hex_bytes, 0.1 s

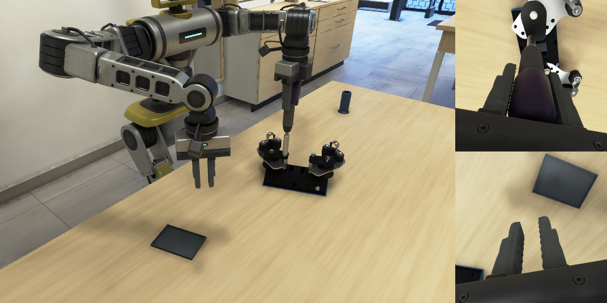R -52 458 639, 0 100 0, -99 0 -16, 18. L 170 377 889, 0 100 0, 64 0 77, 35. Base. Camera 638, 0 51 86, 100 0 0

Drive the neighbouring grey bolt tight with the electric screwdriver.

800800800800800800D5180C80E816800800800C6D800800800
